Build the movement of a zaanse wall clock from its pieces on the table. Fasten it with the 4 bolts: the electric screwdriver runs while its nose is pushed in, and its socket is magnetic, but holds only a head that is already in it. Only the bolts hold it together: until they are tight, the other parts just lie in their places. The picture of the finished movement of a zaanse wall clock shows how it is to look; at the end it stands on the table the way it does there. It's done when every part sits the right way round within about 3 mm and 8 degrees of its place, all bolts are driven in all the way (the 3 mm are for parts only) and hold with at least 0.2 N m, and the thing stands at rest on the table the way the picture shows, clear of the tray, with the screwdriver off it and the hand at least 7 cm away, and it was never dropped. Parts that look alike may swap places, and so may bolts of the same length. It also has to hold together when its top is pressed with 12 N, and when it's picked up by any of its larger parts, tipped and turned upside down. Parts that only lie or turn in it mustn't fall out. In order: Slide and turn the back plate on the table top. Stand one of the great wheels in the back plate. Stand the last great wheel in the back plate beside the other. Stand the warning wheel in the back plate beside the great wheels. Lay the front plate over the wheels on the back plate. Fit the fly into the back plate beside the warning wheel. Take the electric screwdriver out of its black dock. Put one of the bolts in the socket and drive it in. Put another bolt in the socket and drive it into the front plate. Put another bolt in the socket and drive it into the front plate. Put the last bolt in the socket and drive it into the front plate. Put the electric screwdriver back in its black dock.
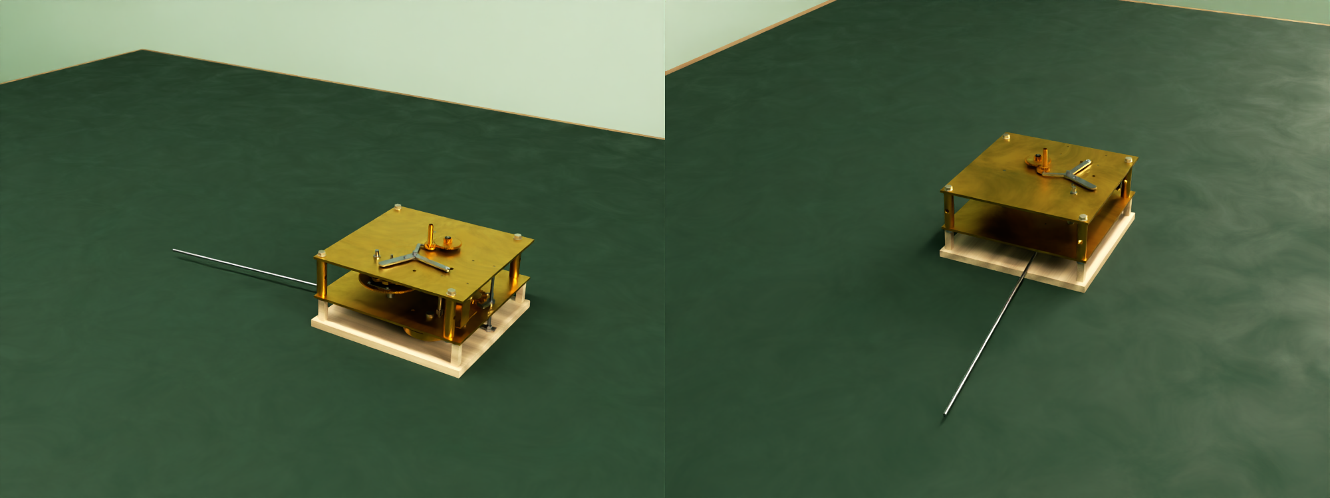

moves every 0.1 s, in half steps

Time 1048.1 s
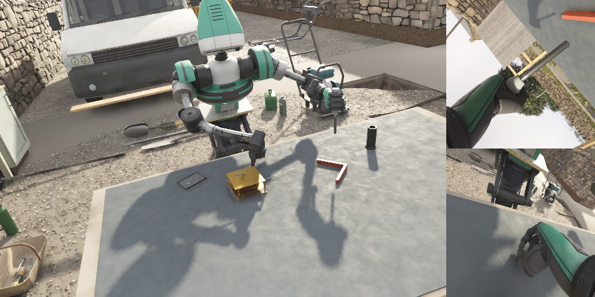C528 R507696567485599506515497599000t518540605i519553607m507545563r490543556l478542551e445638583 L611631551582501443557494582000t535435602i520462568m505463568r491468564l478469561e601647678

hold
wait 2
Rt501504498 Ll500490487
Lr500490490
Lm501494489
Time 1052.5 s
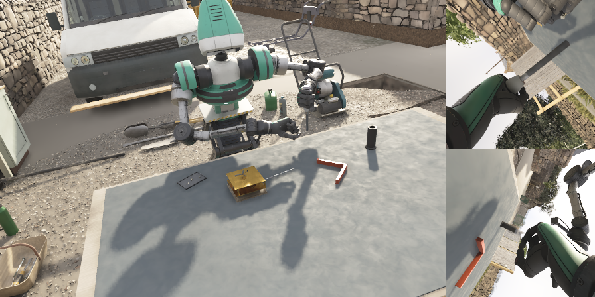C528 R563667567579527445557500582000t518540605i520553607m507545563r490543556l478542551e431660595 L576627553539502408592494539000t535435602i520462568m506463568r491468564l478469561e608628685

R505500497 L447500507500528500500
L460506504500520500500m499494489
L474510504502514500500
L487512503502508500500
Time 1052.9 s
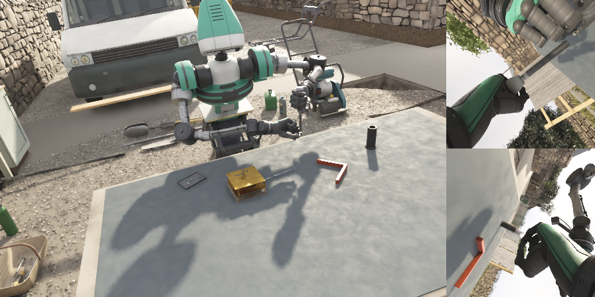C528 R563667567579526445557500582000t518540605i520553607m507545563r490543556l478542551e432660595 L568628553527502404596494527000t535435602i520462568m505463568r491468564l478469561e609624684

L495510503
L498508501
L500502502
hold
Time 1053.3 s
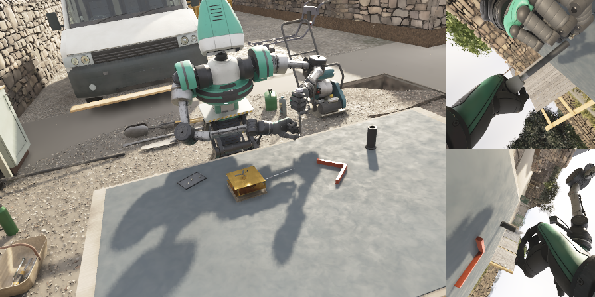C528 R563667567579526445557500582000t518540605i520553607m507545563r490543556l478542551e432660595 L568629553526502404596494526000t535435602i520462568m505463568r491468564l478469561e609624684

hold
Lr499490491
Li502494488
Lm500494488
Rt500502499i500498498
Rt500501500i500498499m500500501r500500501l500500501
Ri500499499m500499502r500499502l500499502
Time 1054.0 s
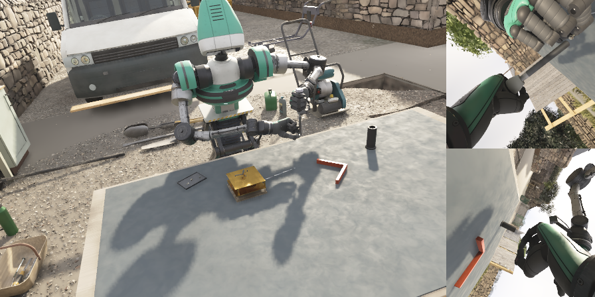C528 R563667567579526445557500582000t518540605i519553607m507545563r490543556l478542551e432660595 L568629553526502404596494526000t535435602i520462568m505463568r491468564l478469561e609624684

Rm500499503r500499503 Li501494488
Rm500499504r500499503l501499502
Rt500500501i500499500l501499502
Rm500500503r500499502l501499502 Lr500490490
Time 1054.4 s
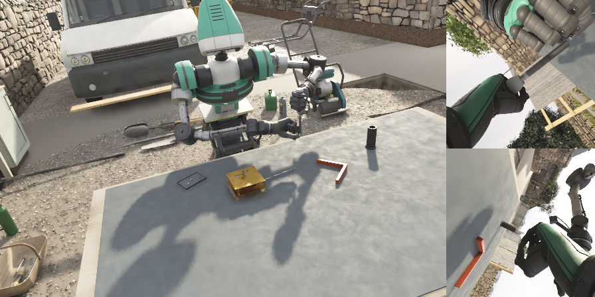C528 R563667567579526445557500582000t518540606i519553607m507544567r490542560l479540554e432660595 L568629553526502404596494526000t535435602i520462568m505463568r491468564l478469561e609624684

Rr500499502l500499502
Rt500501499m500500502
Rm500500502r500500501l500500501 Lm500494489
Rr500500501
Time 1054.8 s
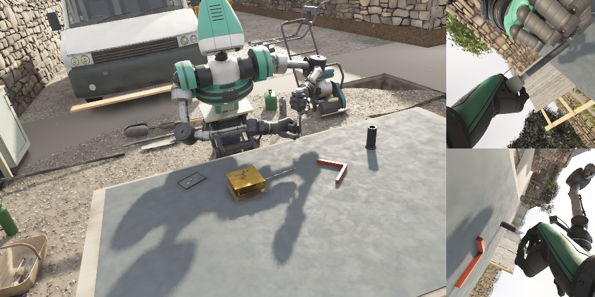C528 R563667567579526445557500582000t518540606i519553608m507543569r490541562l479540556e432660595 L568629553526502404596494526000t535435602i520462568m505463568r491468564l478469561e609624684

Rt500501500l500500501 Lr499491490
Ll499490487
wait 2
Rr500500501 Lr498490490
Rm500500501
hold
